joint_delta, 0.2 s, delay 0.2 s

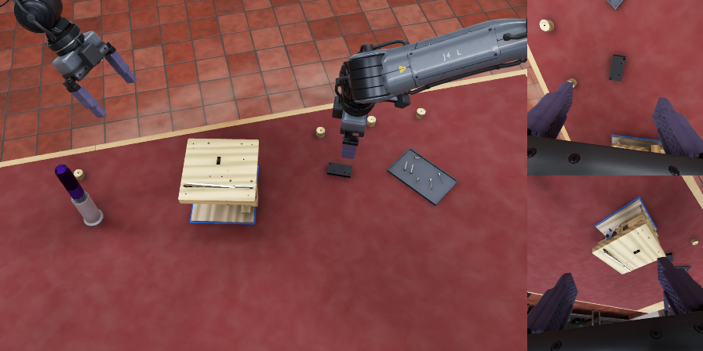R joints 57 63 -85 106 -51 4 36, 401 -220 310, 0 52 -86, -100 0 0, 94. L joints 47 55 -102 117 -58 -34 69, 192 235 192, -15 -4 -99, 96 25 -16, 94. Torso joints 674. Base. Camera 874 406 1078, -47 -28 -84, -46 89 -4

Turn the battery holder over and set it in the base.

R489499513498495498497500 L500500499500501500499500 T475
